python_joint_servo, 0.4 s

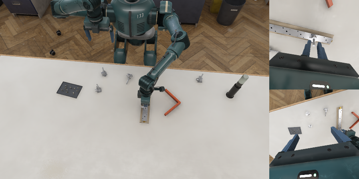R joints 128 26 -84 82 -57 115 -114, 402 -110 376, -1 0 -100, 0 100 0, 110. L joints 106 16 -118 57 115 -80 126, 598 145 90, 0 1 -100, 100 2 0, 22. Torso joints 254. Base. Camera 1078 169 1035, -51 -9 -86, -12 99 -3
right.servo_j([2.230, 0.449, -1.461, 1.424, -0.991, 2.012, -1.994])
right.gripper.move(0.110)
left.servo_j([1.847, 0.281, -2.051, 0.999, 2.002, -1.399, 2.199])
left.gripper.move(0.022)
torso.move(0.254)
base.move(0.000, 0.000, 0.000)

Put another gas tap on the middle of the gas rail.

right.servo_j([2.230, 0.448, -1.461, 1.422, -0.991, 2.013, -1.995])
left.servo_j([1.913, 0.274, -2.005, 0.958, 2.017, -1.506, 2.181])
